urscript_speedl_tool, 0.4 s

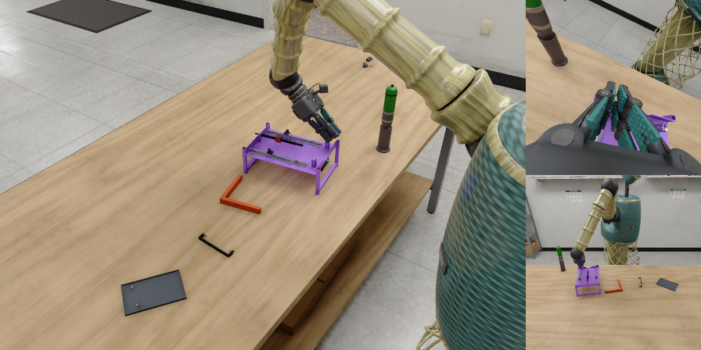R 187 810 1262, 63 72 -31, -44 0 -90, 6. Base. Camera 946, -2 61 79, 100 3 0

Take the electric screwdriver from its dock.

speedl(in_tool([0.001, 0.000, 0.000, 0.00, 0.00, 0.00]), a=5)
rq_move(216)
set_base([0.000, 0.000, 0.000])
